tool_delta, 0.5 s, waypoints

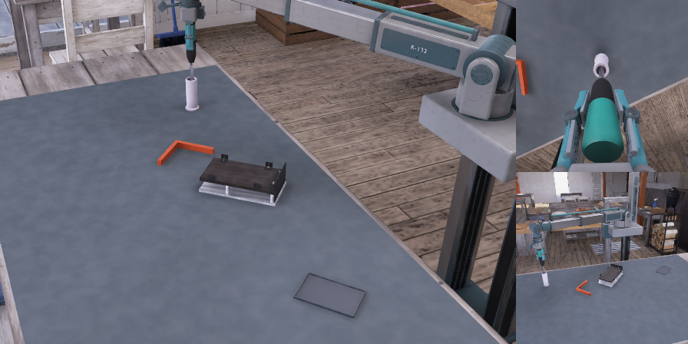R -208 855 2148, -1 100 0, 8 0 100, 34. Base. Camera 1097, 1 54 84, 100 -2 0

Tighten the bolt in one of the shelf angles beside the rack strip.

R474453439501500484466 B500500500
